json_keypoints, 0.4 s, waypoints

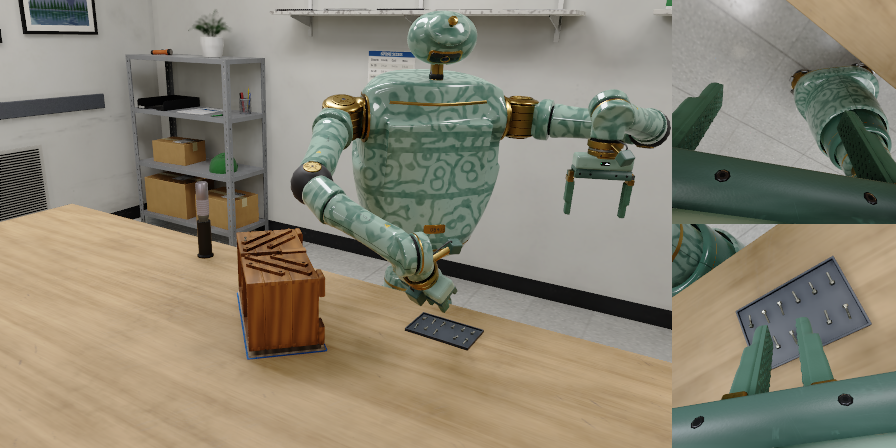R 482 -97 86, -48 47 -74, 81 56 -17, 22. L 454 249 273, -1 0 -100, -34 -94 0, 100. Base. Camera 1534 -492 626, -94 15 -32, 16 99 2
{"right": {"points": [540.0, -153.5, 175.0, 465.2, -108.7, 90.0, 499.2, -85.3, 82.7]}, "left": {"points": [455.1, 249.3, 392.7, 434.3, 192.9, 272.9, 474.5, 305.6, 272.5]}, "base": [0.0, 0.0, 0.000]}

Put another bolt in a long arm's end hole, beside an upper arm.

{"right": {"points": [559.3, -126.2, 115.3, 484.6, -75.4, 33.6, 515.6, -47.1, 33.7]}, "left": {"points": [455.1, 249.7, 392.5, 434.3, 193.1, 272.8, 474.6, 305.8, 272.3]}, "base": [-0.1, -0.1, 0.000]}
